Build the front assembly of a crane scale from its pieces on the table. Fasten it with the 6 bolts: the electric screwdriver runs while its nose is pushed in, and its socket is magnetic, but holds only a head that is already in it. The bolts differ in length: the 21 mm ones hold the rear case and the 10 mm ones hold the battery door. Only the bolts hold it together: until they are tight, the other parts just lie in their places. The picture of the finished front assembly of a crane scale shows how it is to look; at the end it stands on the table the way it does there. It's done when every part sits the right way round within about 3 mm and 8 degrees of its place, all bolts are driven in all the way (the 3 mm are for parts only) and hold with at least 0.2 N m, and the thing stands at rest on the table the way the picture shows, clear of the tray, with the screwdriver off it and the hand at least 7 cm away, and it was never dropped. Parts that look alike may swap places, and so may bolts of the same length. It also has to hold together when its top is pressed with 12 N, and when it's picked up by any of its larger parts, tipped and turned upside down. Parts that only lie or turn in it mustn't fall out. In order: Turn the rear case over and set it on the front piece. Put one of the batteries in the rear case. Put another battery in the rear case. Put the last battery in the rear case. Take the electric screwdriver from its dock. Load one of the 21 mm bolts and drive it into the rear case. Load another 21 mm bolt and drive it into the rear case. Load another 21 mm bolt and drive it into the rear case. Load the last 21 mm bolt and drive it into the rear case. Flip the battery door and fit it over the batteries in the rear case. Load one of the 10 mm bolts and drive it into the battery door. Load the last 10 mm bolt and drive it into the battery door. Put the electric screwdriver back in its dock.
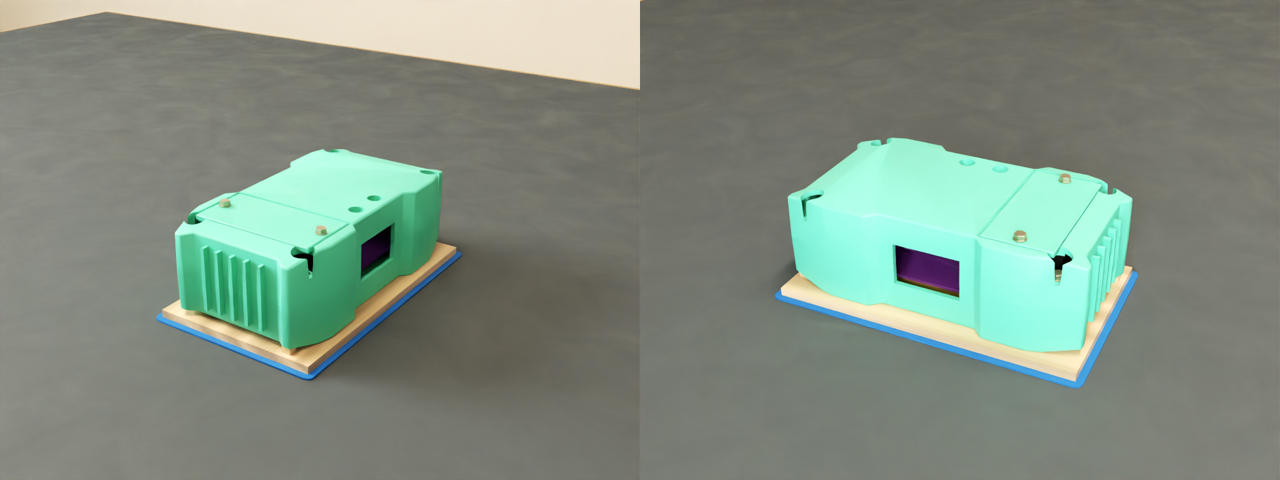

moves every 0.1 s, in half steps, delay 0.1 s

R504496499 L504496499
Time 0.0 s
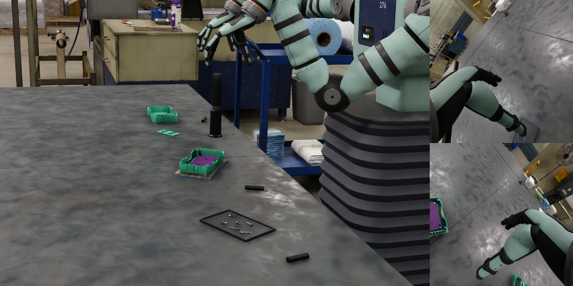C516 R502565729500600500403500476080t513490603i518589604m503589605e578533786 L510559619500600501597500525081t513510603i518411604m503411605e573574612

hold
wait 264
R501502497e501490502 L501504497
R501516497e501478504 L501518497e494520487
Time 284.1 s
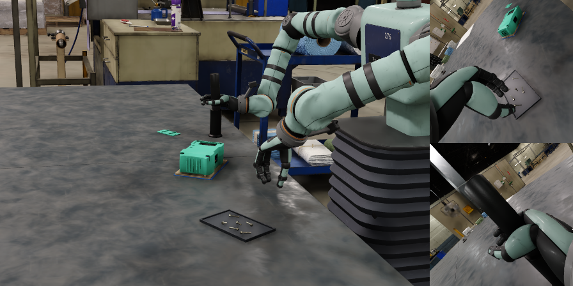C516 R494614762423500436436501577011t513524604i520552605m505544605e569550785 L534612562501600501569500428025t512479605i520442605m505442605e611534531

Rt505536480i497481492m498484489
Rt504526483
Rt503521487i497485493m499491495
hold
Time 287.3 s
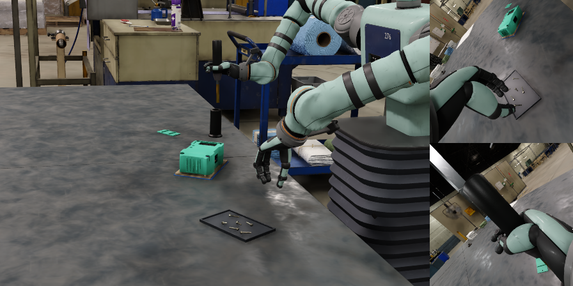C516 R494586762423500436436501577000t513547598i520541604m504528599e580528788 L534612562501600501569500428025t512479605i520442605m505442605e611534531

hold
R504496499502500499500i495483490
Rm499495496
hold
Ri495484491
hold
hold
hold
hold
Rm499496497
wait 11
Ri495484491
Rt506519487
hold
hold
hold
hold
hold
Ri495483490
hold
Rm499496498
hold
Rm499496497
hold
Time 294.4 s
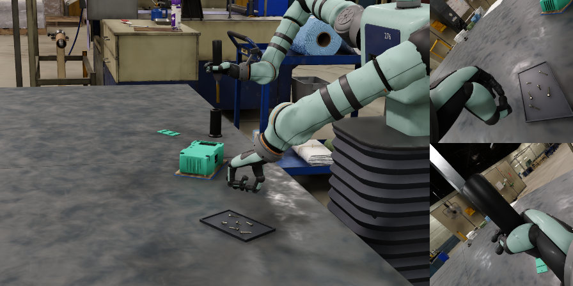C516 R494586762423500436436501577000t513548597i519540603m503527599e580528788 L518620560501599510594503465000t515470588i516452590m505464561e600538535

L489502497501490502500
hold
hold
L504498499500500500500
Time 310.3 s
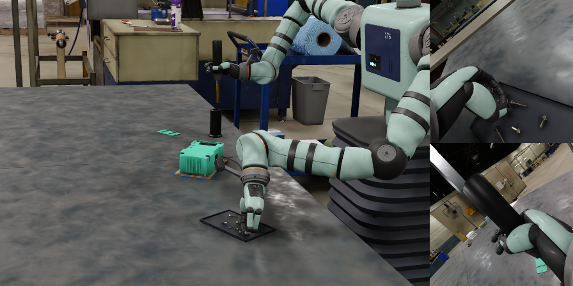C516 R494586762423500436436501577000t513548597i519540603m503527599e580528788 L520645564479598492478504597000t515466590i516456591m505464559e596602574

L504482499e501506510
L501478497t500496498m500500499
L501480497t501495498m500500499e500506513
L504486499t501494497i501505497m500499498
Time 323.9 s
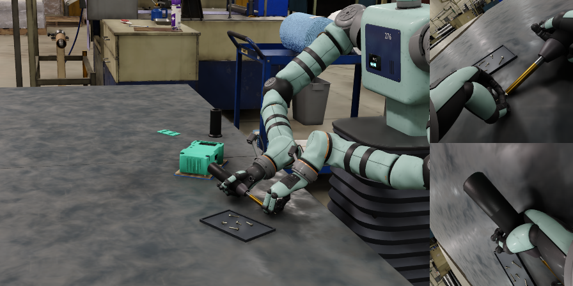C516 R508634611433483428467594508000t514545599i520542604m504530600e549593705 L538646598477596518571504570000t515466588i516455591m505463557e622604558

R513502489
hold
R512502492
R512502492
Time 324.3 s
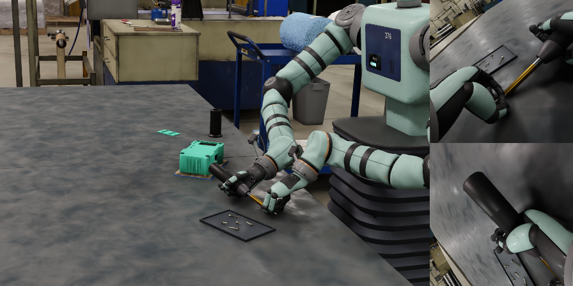C516 R509634611433483428467594508000t514545599i520542604m504530600e549592704 L538646598477596518571504570000t514466588i516455591m505463557e622604558

hold
R512500492
hold
R512502492
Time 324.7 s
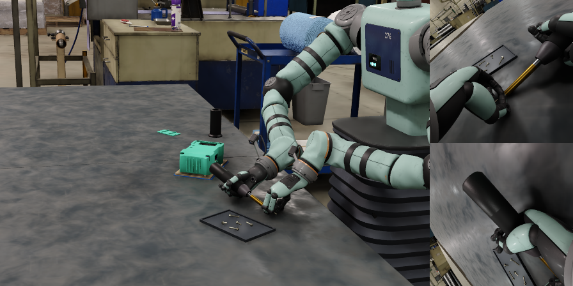C516 R510634610433483428467594508000t514545599i520542604m504530600e549592704 L538646598477596518571504570000t514466588i516455591m505463557e622604558

hold
R512500492t500498502i498496499
hold
R512500492
Ri498495498
R511502490
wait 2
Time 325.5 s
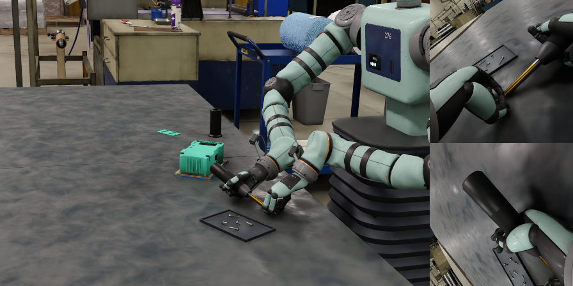C516 R510634610433482428467594508000t514545599i520543605m504530601e549592704 L538646597477596518571504570000t514466588i516455591m505463557e622604557

L501506502
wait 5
R509500495
R507500496
R506500498 Lt500499500i500501500
R504500499 Lt500501500i500499500
L501504502
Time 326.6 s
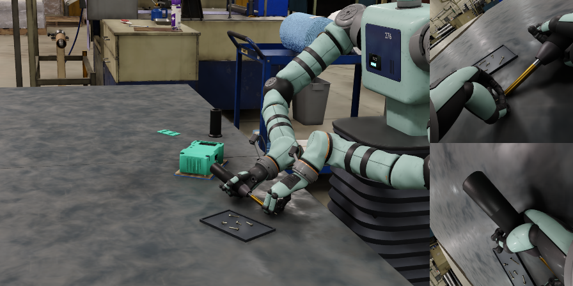C516 R510634610433482428467594507000t513545599i520543605m504530601e549592704 L538646597477596518571504570000t514466588i516455590m505463557e622604557

L501500502t500502500i500498500
L501498502t500503501i500497501
L499496503t500505502i499496501
Lt501505502i499496501
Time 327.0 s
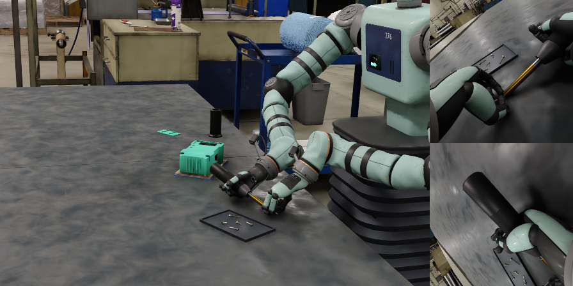C516 R510634610432483428468594508000t513545599i520543605m504530601e549592704 L539646597477596518571504570000t513467587i516453590m505463557e622604557

L501496502t501504501i499497500
L501496502t502504501i500499500
R503498501 L501494502
R499496504 L501492502t501500500i500501500
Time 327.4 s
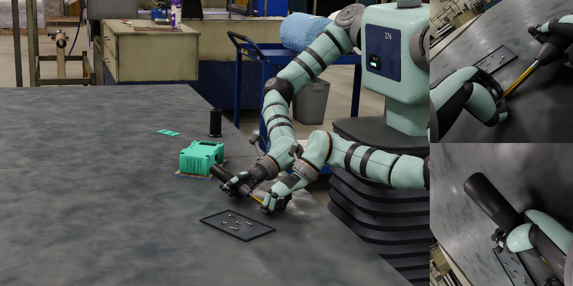C516 R510634610432483428468594508000t513545599i520543605m504530601e549593704 L538646597477596518571504570004t514472589i515449591m505463557e622604558

R496496506 L503490501t500498500i500499500m500500501
R494494508 L503488501t500499501m500500502
R494492508 L503490503t500500501i500499501m500500504
R494492508 L501490504t500501501i500499501m500500504e492496496
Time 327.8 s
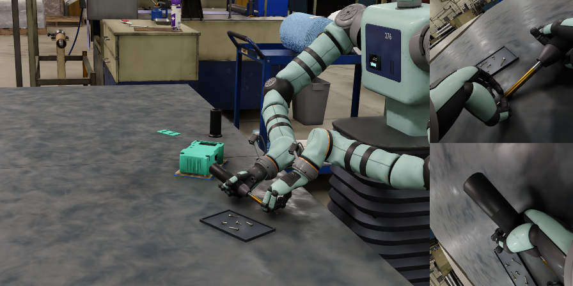C516 R509634611432482429468594507000t513545599i520543605m504530601e549593705 L538644597477596518571504570003t515472589i515449591m505463558e622604558

R493490511 L501488502
R491488511
R491486511 L503494501
R495488510
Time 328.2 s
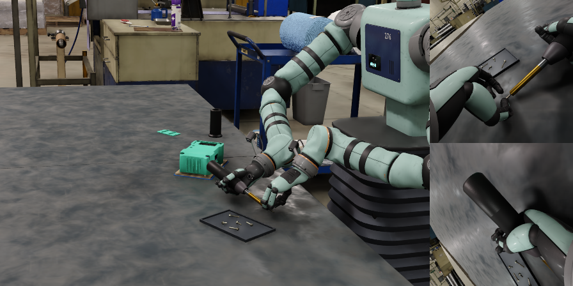C516 R507632613432482429467594507000t513545599i520543605m504530601e548592707 L538643597477596518571504570005t515473590i515448592m505463562e621603557

hold
hold
hold
hold
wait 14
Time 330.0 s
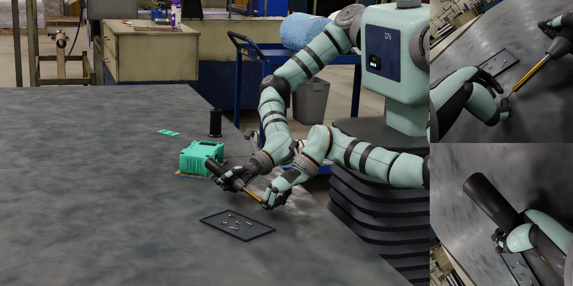C516 R506631614432481429467594507000t513545599i520543605m504530601e547591708 L538643598477596518571504570005t515473590i515448592m505463562e621603557

hold
hold
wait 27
R498490507503500501500
R490480516509500508500
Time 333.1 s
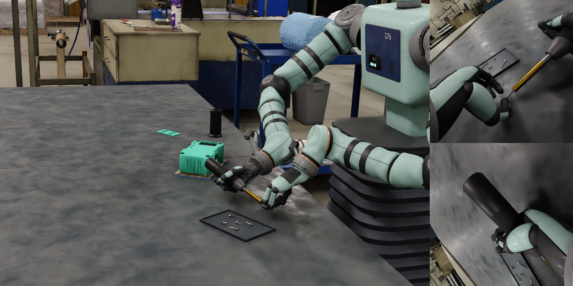C516 R506631614432481429467594507000t513545599i520543605m504530601e547591708 L538643598477596518571504570005t515473590i515448592m505463562e621603557

R480464528515498514500
R467448540519498521500
R457436550526498527500 L496492506500502500500
R457432556531498532500 L485482513501506502500
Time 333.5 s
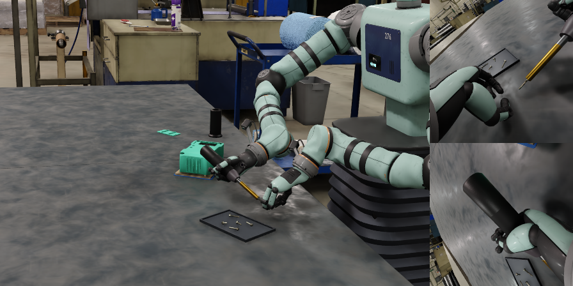C516 R502624619434482427458589516000t513545599i520543605m504530601e543587713 L538643597477596518571504570005t515473590i515448592m505463562e621603557

R458428558532498534500 L474472523501512504500
R459428554532498534500 L461462534504518507500
R458432552533498536500 L445462543507522508500
R462436550533498536500 L433472552509528510500e436476504
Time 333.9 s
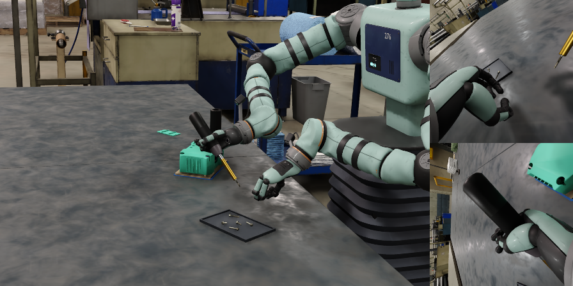C516 R492610631440485421438570534000t513545599i520543605m504530601e537576723 L532638602476595522577505564005t515473590i515448592m505463562e616602557

R466440549533498536500 L426478556509530510500
R466442549532498534500 L424480557512532511500
R466446549532498534500 L424480557514532510500
R467452549533498536500 L424478557512532511500
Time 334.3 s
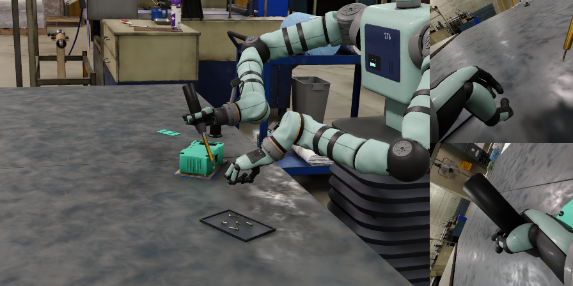C516 R484598642445489417422541547000t513545599i520543605m504530601e533564731 L516633614476591534589506546005t515473590i515448592m505463562e602597560

R471462545532498534500 L424480557513532508500e430460523
R474476544529498531500 L423480555513532508500
R480492534525498524500 L424482552513532506500
R490506520515498514500t501499501e497494499 L430482548515530506500
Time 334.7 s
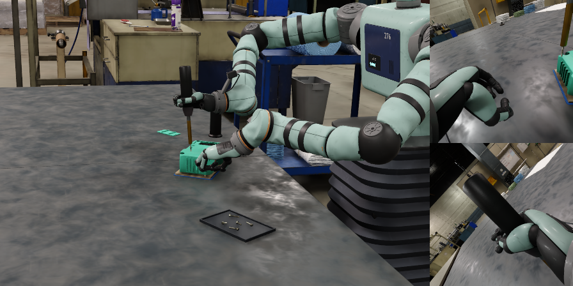C516 R477590652448496414415508551000t513545599i520543605m504530601e533556737 L499630627481586547597508523005t515473590i515448592m505463562e587589565

R499510509 L444482540512524504500
R501504502501500502500 L461488528508516504500
L478492516506510504500
hold
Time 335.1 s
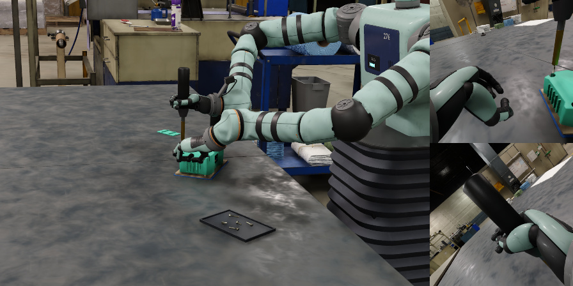C516 R475593655449498414414499551000t513545599i520543605m504530601e533555738 L486627637489582557599510506005t515473590i515448592m505463562e575580573

L502494499
hold
hold
hold
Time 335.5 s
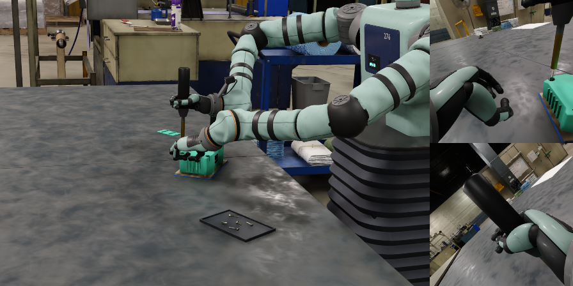C516 R475593655449497414414499551000t513545599i520543605m504530601e533556738 L484627637489581558599511504005t515473590i515448592m505463562e573579574

R504496499502500499500
hold
hold
hold
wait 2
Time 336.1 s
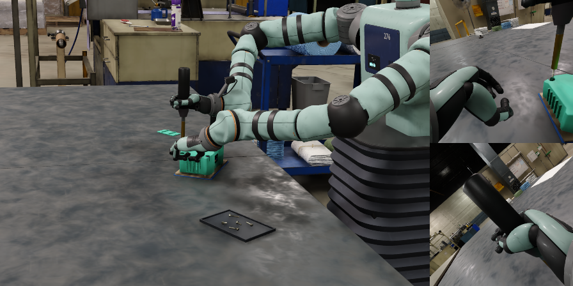C516 R475593655449498414414499551000t513545599i520543605m504530601e533555738 L484627637489581558599511504005t515473590i515448592m505463562e573579574

hold
hold
hold
hold
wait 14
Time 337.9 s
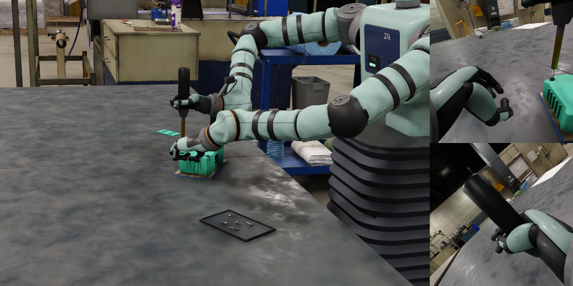C516 R475593655449498414414499551000t513545599i520543605m504530601e533555738 L484627637489581558599511504005t515473590i515448592m505463562e573579574

Rm501502501
hold
hold
Rm501503502
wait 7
Rt502499501
hold
hold
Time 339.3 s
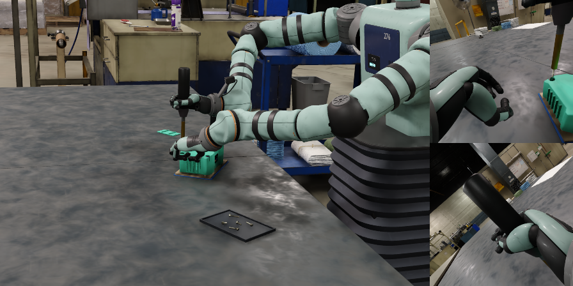C516 R475593655449498414414499551000t513545599i520543605m504529600e533555738 L484627637489581558599511504005t515473590i515448592m505463562e573579574

hold
hold
hold
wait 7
R502498499
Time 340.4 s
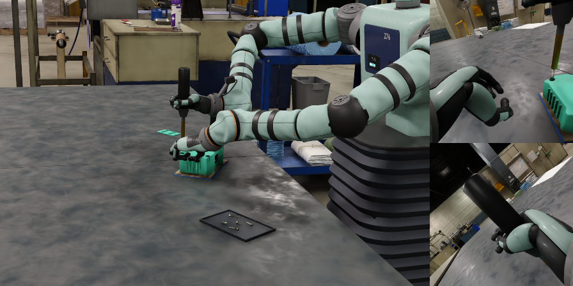C516 R475593655449498414414499551000t513545599i520543605m504529600e533555738 L484627637489581558599511504005t515473590i515448592m505463562e573579574

R502504499
R502508499m501504502
R502508499
R502508499
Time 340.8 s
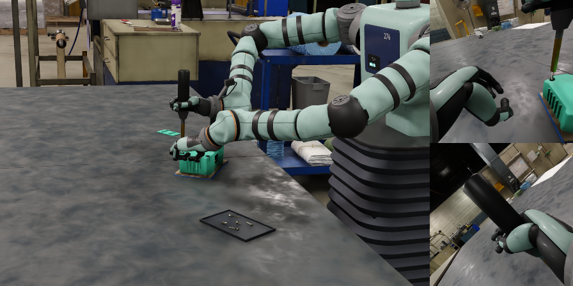C516 R475595655449498414414499551000t513545599i520543605m504530600e533557737 L484627637489581558599511504005t515473590i515448592m505463562e573579574

R504508499
R504506501m501503503
hold
hold
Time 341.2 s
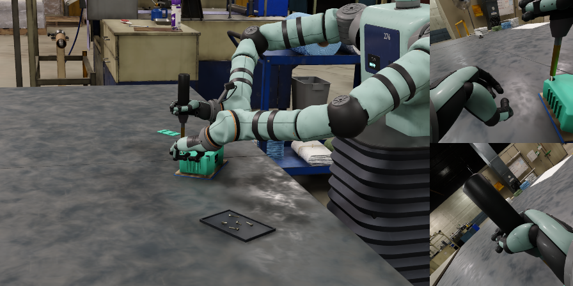C516 R475597655449498414414499551000t513545599i520543605m504530601e533558737 L484627637489581558599511504005t515473590i515448592m505463562e573579574

Rm501503501
hold
hold
hold
hold
Rm501503503
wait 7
Rm500502501
hold
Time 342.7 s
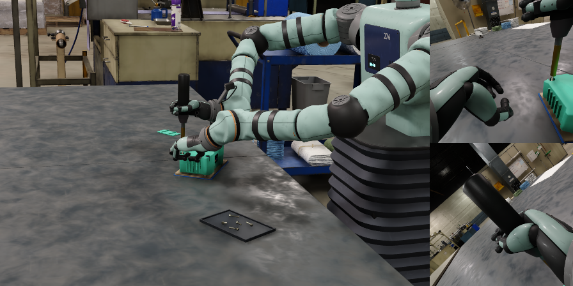C516 R475597655449498414414499551000t513545600i520543605m504530601e533558737 L484627637489581558599511504005t515473590i515448592m505463562e573579574

hold
Rm500504502
hold
Rm500502502
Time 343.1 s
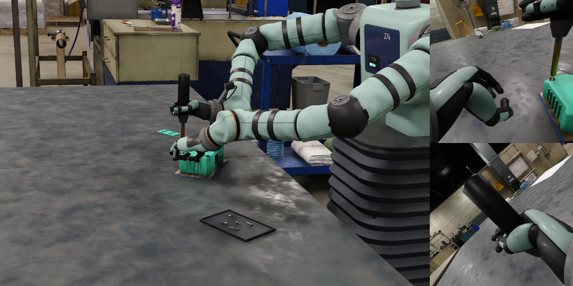C516 R475597655449498414414499551000t513545599i520543605m504531601e533558737 L484627637489581558599511504005t515473590i515448592m505463562e573579574

Ri499496499m500501501
hold
Rt503500500m500501500
Ri498495498
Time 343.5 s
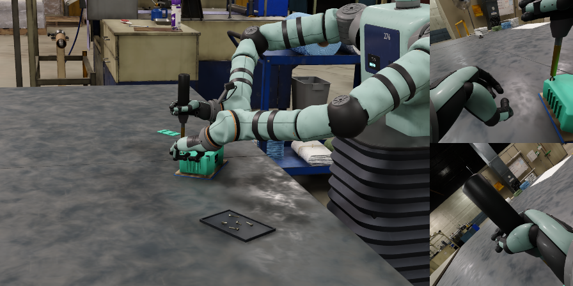C516 R475597655449498414414499551000t513544600i520544605m504531601e533558737 L484627637489581558599511504005t515473590i515448592m505463562e573579574

Rm500502501
hold
hold
hold
hold
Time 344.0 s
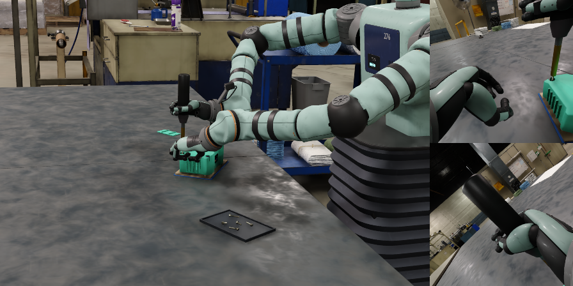C516 R475597655449498414414499551000t513544599i520544605m504531601e533558737 L484627637489581558599511504005t515473590i515448592m505463562e573579574

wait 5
Rm500501501
hold
Rt504500501
hold
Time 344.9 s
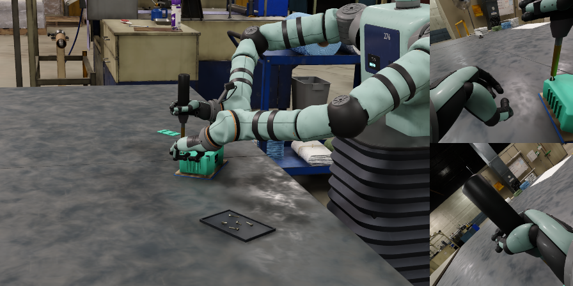C516 R475597655449498414414499551000t513544600i520544605m504531601e533558737 L484627637489581558599511504005t515473590i515448592m505463562e573579574

hold
hold
hold
hold
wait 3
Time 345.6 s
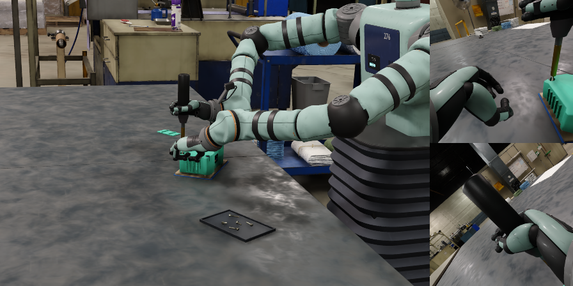C516 R475597655449498414414499551000t513544600i520544605m504531601e533558737 L484627637489581558599511504005t515473590i515448592m505463562e573579574

hold
hold
hold
Rt505501500
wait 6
Ri499496498
hold
Rm500501500
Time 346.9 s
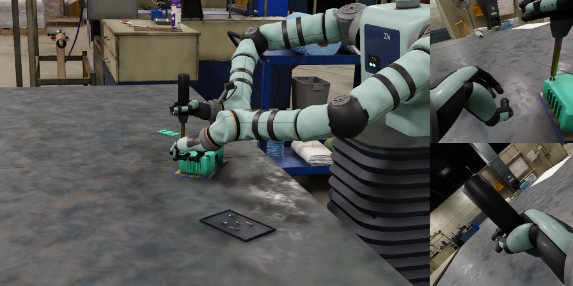C516 R475597655449498414414499551000t513544600i520544605m504531601e533558737 L484627637489581558599511504005t515473590i515448592m505463562e573579574

Ri499496499
hold
hold
hold
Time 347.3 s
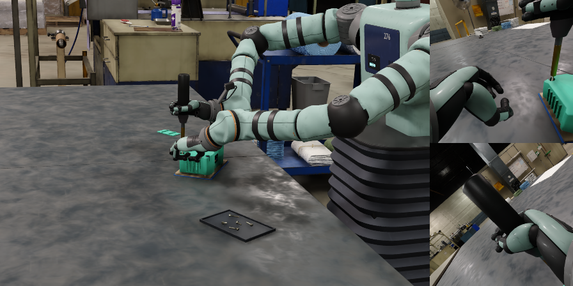C516 R475597655449498414414499551000t514545600i520545605m504531601e533558737 L484627637489581558599511504005t515473590i515448592m505463562e573579574

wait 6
Rt505500500
hold
hold
hold
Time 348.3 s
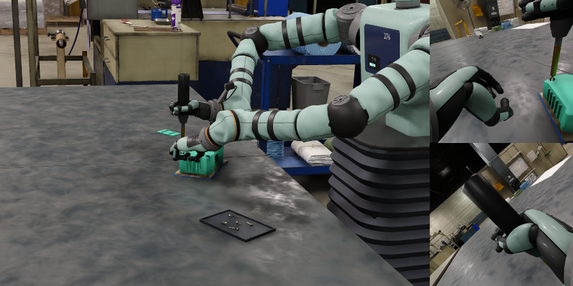C516 R475597655449498414414499551000t514544600i521545605m504531601e533558737 L484627637489581558599511504005t515473590i515448592m505463562e573579574

hold
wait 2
R501496497
hold
hold
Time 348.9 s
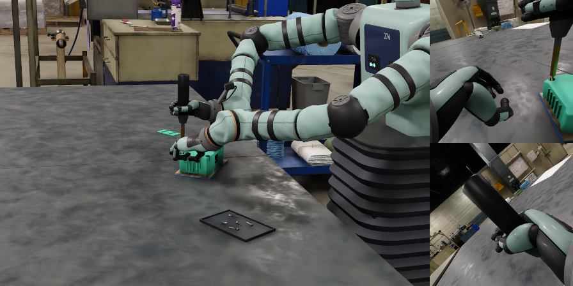C516 R475597654449498414414499551000t514544600i521544605m504531601e533558736 L484627637489581558599511504005t515473590i515448592m505463562e573579574

R504496499i498495498
hold
R504498499
R502502499
R503504501m500501501
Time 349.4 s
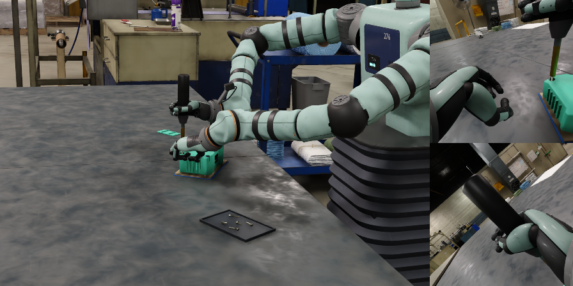C516 R475597654449498414414499551000t514544600i520544605m504531601e533559736 L484627637489581558599511504005t515473590i515448592m505463562e573579574

hold
hold
hold
hold
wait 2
